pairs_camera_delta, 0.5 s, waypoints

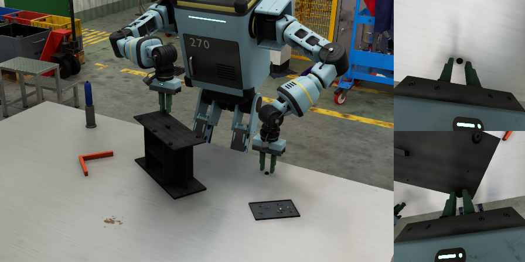R -116 -82 1956, -1 91 43, -86 -22 45, 16. L 259 137 1933, 0 90 43, -87 -21 45, 28. Base. Camera 966, 1 -91 -42

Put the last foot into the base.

R: position x=+1 y=+6 z=+3 grip=-3 | base forward=+0 left=+0 turn_left=+0.0
